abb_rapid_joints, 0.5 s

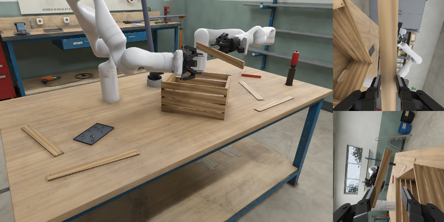R joints -33 50 -34 102 -63 66 61, 529 -119 276, 5 99 -16, 19 -17 -97, 56. L joints -51 90 -97 117 23 29 148, 427 70 292, -5 -99 -12, 10 -13 99, 32. Camera 1244 -787 534, -73 52 -44, 58 82 0
T_ROB_R: MoveAbsJ [-33.3,50.0,-34.3,102.0,-62.9,65.8,60.9], vmax, fine, tool0;
T_ROB_R: g_MoveTo 55.7;
T_ROB_L: MoveAbsJ [-50.6,90.3,-96.6,116.9,23.0,29.1,148.3], vmax, fine, tool0;
T_ROB_L: g_MoveTo 32.5;

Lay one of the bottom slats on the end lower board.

T_ROB_R: MoveAbsJ [-39.5,39.7,-28.0,97.1,-45.6,65.5,70.7], vmax, fine, tool0;
T_ROB_L: MoveAbsJ [-36.9,67.6,-91.9,97.1,14.0,50.5,129.0], vmax, fine, tool0;
T_ROB_L: g_MoveTo 0.4;
